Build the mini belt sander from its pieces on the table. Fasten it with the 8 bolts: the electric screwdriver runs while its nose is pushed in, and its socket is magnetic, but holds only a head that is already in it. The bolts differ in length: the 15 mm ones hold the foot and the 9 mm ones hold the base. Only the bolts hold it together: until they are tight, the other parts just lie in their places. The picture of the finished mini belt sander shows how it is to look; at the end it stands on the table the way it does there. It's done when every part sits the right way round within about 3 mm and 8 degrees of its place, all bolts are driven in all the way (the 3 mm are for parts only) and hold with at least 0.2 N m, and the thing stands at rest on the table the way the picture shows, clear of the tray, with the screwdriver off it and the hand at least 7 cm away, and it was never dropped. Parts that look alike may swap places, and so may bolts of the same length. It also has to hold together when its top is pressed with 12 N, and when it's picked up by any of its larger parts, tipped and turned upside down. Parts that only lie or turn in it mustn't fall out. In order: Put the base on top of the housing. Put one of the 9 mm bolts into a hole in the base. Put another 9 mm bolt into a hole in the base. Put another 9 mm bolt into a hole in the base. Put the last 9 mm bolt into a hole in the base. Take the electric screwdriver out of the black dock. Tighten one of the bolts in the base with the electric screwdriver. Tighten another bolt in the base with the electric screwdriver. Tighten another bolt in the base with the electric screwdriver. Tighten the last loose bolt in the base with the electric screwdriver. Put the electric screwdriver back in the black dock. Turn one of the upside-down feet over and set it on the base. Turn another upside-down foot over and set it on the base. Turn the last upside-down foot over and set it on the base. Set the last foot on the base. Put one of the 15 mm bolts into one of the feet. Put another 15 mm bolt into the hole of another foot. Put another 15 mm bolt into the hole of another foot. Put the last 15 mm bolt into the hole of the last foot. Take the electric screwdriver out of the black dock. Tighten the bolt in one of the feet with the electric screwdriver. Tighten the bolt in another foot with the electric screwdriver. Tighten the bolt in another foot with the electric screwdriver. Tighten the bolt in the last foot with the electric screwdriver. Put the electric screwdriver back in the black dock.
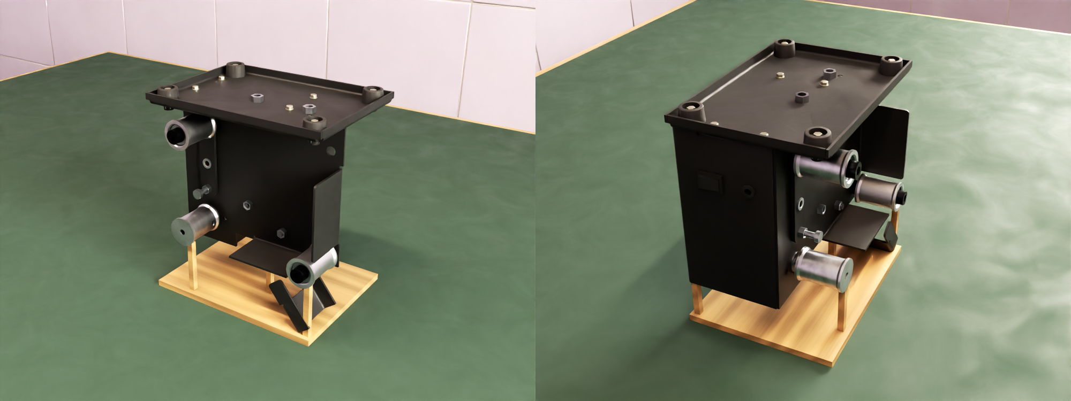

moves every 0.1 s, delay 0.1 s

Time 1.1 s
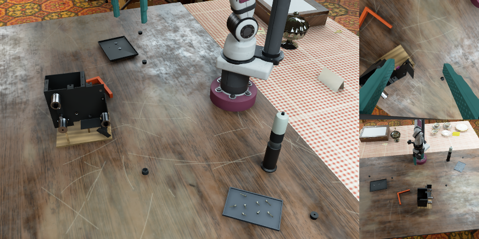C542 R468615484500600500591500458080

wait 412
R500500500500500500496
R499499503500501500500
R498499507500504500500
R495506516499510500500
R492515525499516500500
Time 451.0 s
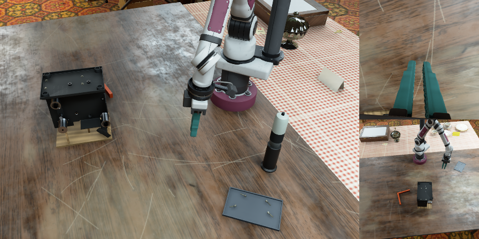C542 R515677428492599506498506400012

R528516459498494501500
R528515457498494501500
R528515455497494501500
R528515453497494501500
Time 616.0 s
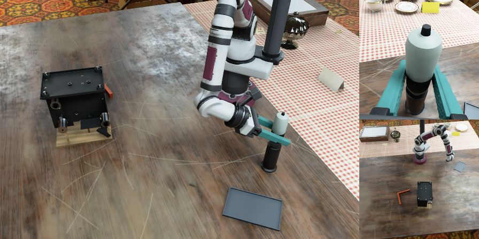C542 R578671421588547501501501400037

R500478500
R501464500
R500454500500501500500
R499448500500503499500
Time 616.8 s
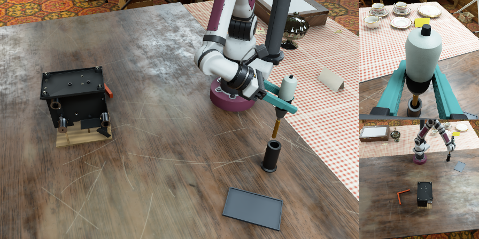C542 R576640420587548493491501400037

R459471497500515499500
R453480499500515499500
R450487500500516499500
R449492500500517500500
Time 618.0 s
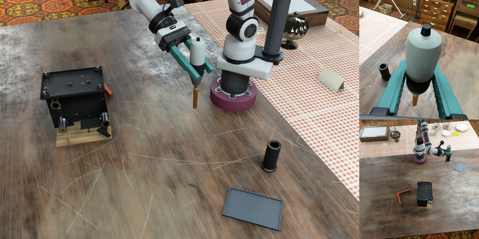C542 R515622424558547433425501434037

R446497508500521501500
R446496508500521501500
R445494509500522500500
R446494509500522500500
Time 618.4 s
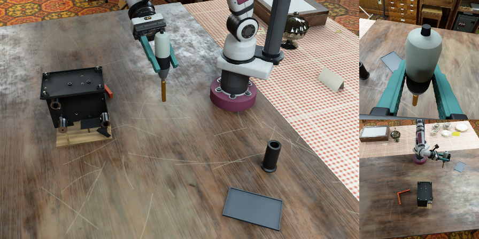C542 R493620428536546419409501459037

R447494508500521501500
R446494507500521501500
R446495506500521501500
R446495505500521501500
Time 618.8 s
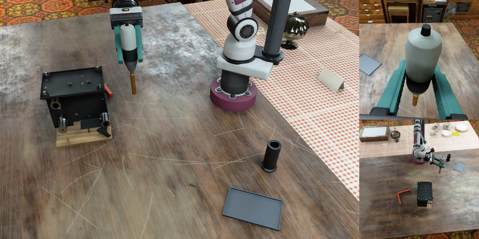C542 R470617432511547412401501488037

R446494505500521501500
R444494506500520501500
R443494506500519501500
R445494505499518500500
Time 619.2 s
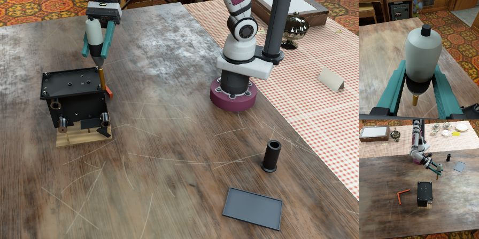C542 R448615434486547413401500516037

R447495503499518501500
R447494503500517501500
R448495504500516501500
R450497505499514501500
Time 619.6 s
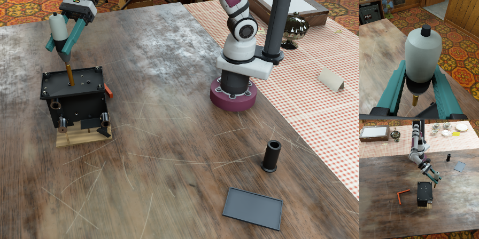C542 R425613436466547419408501539037

R456502505499512501500
R465508504500510501500
R477512502500507501500
R488513502500504501500
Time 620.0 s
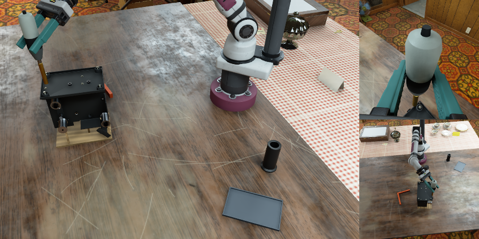C542 R407614438453547425416501554037

R496511501
hold
R500501500
hold
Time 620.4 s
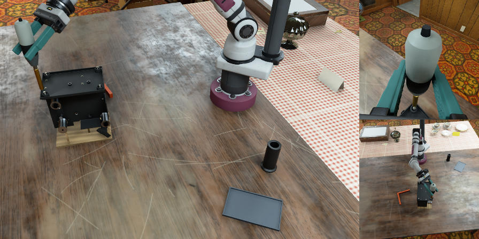C542 R404618438450547427418500557037

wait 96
R500501501
R501502503
R501504503
R501504502
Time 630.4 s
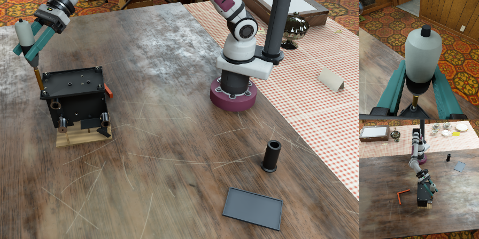C542 R404619438450547427418500557037

R500505501
R500504501
R501503500
hold
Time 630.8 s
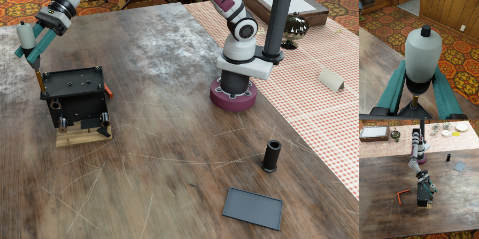C542 R404621439450547427418500557037

R501501499
R500502500
hold
R500503500
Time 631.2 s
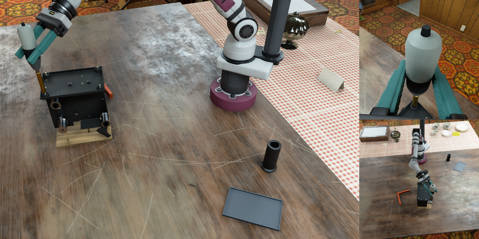C542 R405622439450547427418500557037

R501503500
hold
R501502500
hold
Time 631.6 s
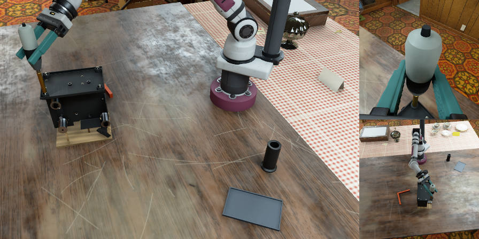C542 R405622439450547427418500557037

hold
R500501500
hold
hold
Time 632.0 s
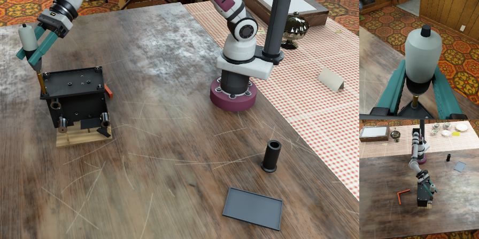C542 R405622439450547427417499557037

R500501500
hold
hold
R500501500
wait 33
R500502500
R500502499
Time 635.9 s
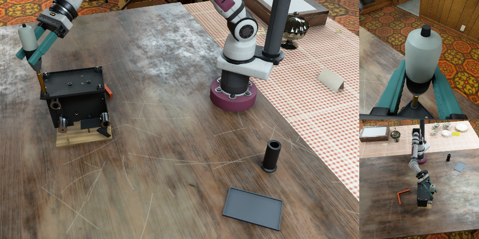C542 R405622439450547427418500557037

R500502499
R500502499
hold
hold
R499503500
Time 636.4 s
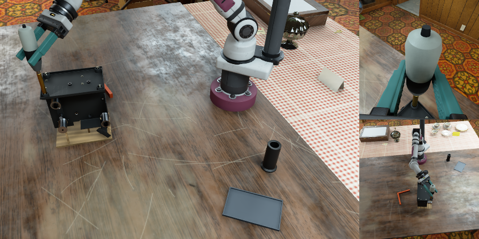C542 R405623439450547427418499557037

hold
R500504500
R500505499
R499505499
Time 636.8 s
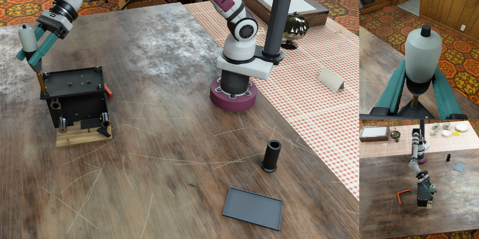C542 R405623439450547427418500557037

R499505499
hold
hold
hold
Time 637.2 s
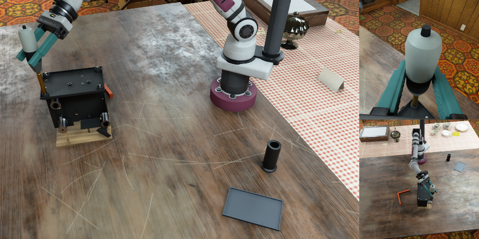C542 R405623439450547427418500557037

R500505499
hold
hold
R500505499
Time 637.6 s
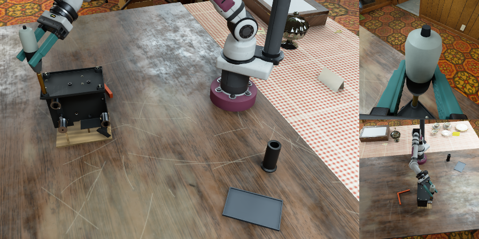C542 R405624439450547427418500557037

hold
hold
hold
hold
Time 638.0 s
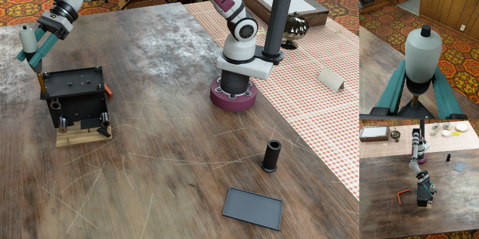C542 R405624439450547427418499557037

hold
hold
hold
hold
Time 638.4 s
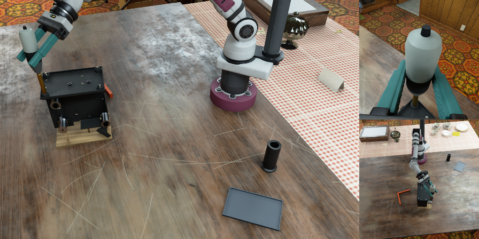C542 R405624439450547427418499557037

hold
hold
hold
hold
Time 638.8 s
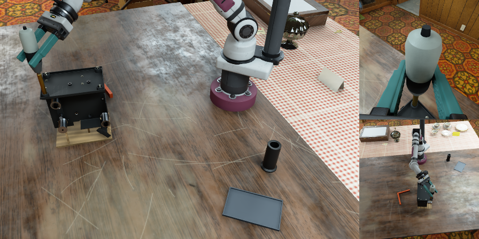C542 R405624439450547427418499557037

hold
R499503499
hold
R499504499
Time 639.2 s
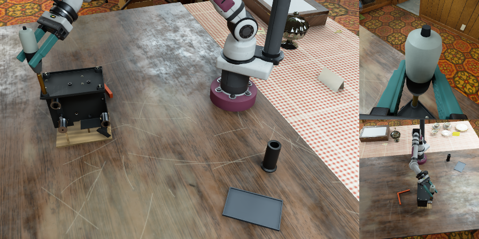C542 R405624439450547427417500556037

hold
hold
hold
hold
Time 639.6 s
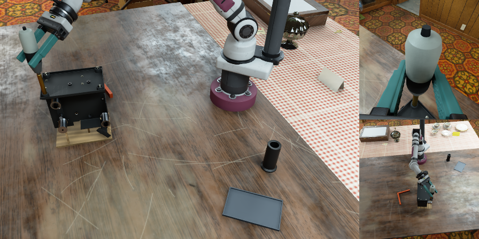C542 R405624439450547427418500557037

hold
hold
hold
hold
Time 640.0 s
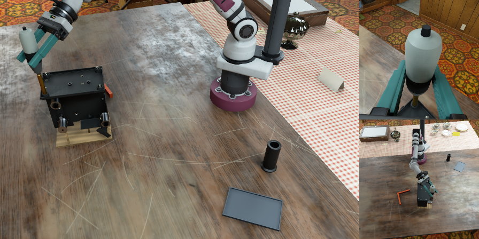C542 R405624439450547427418500557037

hold
hold
R499504500
hold
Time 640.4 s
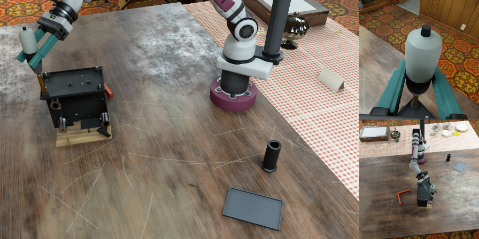C542 R405624439450547427417500556037

hold
R500503499
R500503498
hold
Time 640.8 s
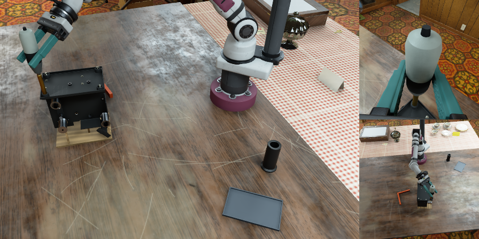C542 R405624439450547427418500557037

hold
R499504500
hold
hold
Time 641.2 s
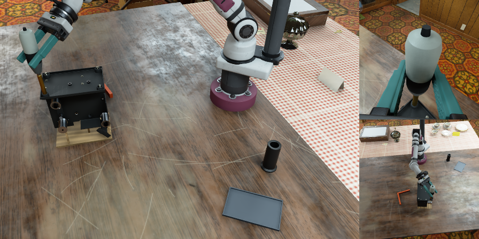C542 R405625439450547427417500556037

R500503499
hold
hold
hold
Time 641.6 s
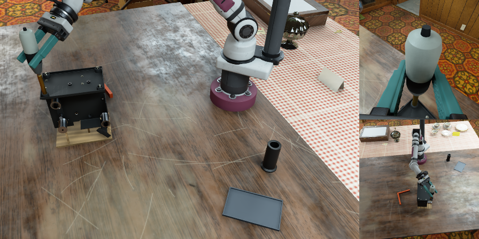C542 R405625439450547427418500557037

hold
hold
hold
hold
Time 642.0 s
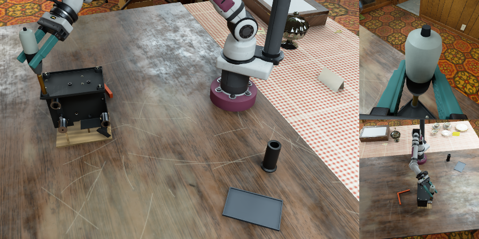C542 R405625439450547427417500556037

hold
hold
hold
hold
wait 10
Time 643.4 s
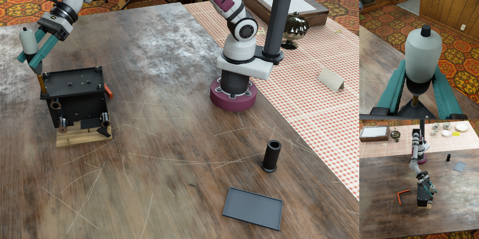C542 R405625439450547427417500557037

hold
hold
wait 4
R500500500
R500498500
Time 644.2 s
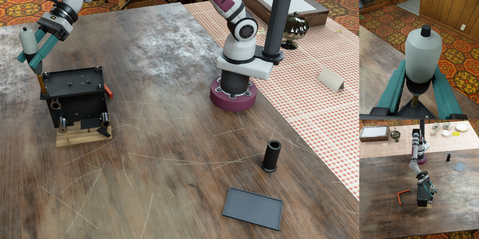C542 R405625439450547427418500557037

R500497500
R500496500
R500494499
R500491500
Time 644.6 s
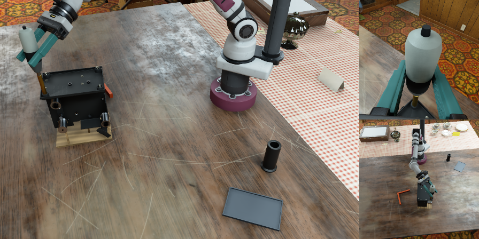C542 R405624439450547427417500556037

R500489502
R498489509
R495491520
R492493530
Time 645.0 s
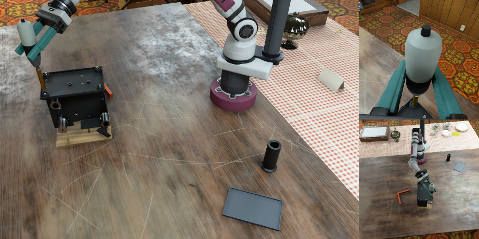C542 R404619441450547427418500557037

R490495535
R489496535
R489497531
R491499525
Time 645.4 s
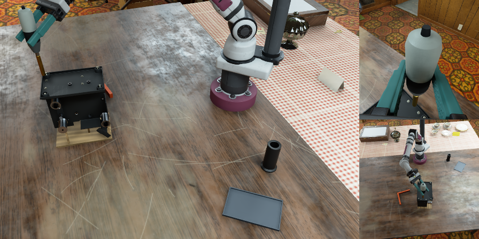C542 R400618456450547427417500556037

R494503516
R497504508
hold
hold
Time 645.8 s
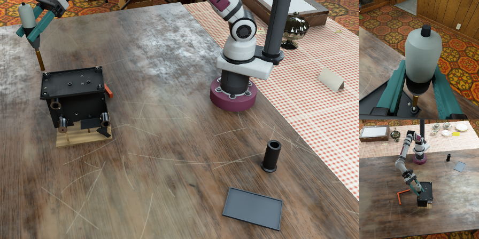C542 R398619462450547427417500556037

hold
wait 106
R501501502
R502503503
R502503502
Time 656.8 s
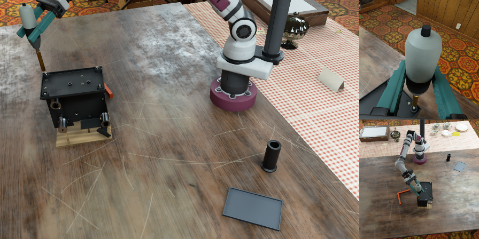C542 R398619462450547427418500557037

R502503501
R501504500
R500503500
R500502501
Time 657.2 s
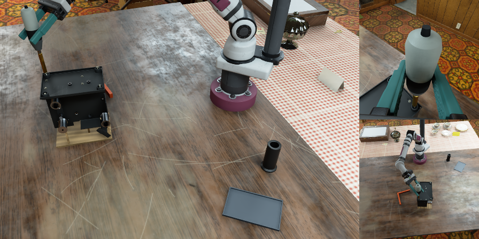C542 R399621463450547427418500557037

R501502501
R501502501
hold
R500502500
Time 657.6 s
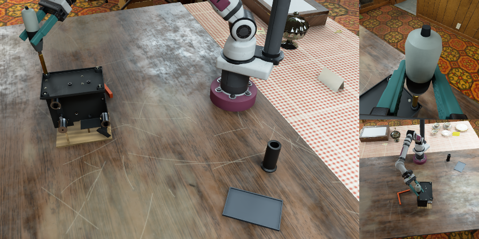C542 R399622463450546427418500557037

hold
hold
R501502501
hold
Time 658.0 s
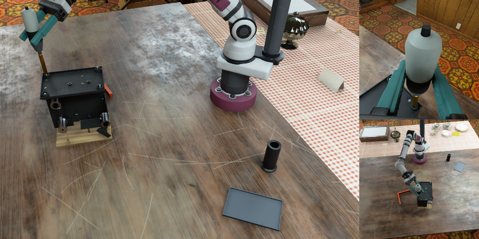C542 R399622463450546427418500557037

hold
R500502500
hold
hold
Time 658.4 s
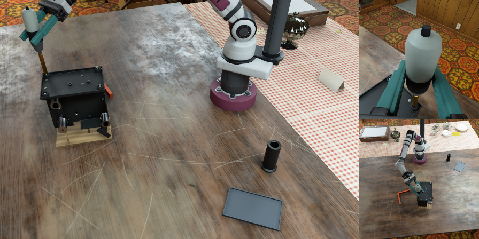C542 R399622463450546427418500557037

hold
hold
hold
hold
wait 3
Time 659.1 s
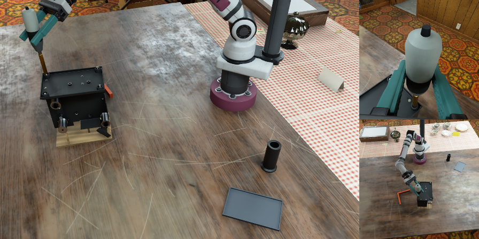C542 R399622463450546427418500557037

hold
hold
hold
hold
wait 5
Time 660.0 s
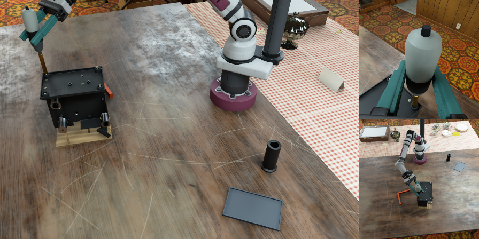C542 R399622463450546427418500557037

hold
hold
hold
hold
hold
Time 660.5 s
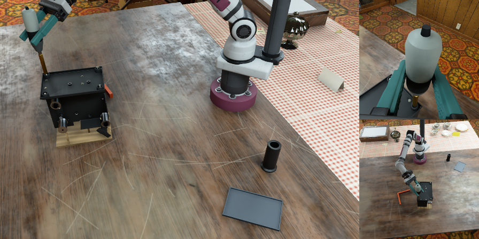C542 R399622463450546427418500557037

hold
hold
hold
hold
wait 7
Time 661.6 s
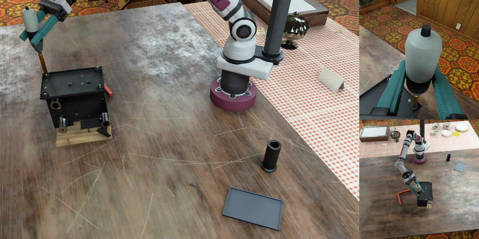C542 R399622463450546427418500557037

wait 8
R500501501
R501500502
R501498502
R501495501
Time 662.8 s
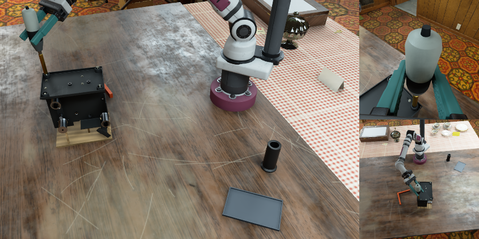C542 R399622463450546427418500557037

R500493499
R498493497
R497494497
hold
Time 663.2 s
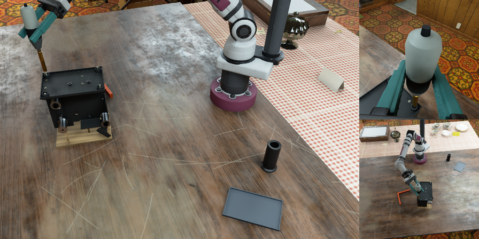C542 R399620463450547427417500556037

hold
R500499500
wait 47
R501500501
R502501502
R502502501
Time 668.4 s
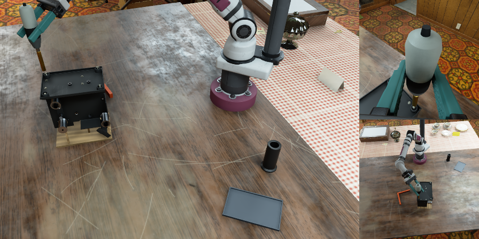C542 R398619462450547427418500557037

R501503500
R501504500
R500504500
R500502500
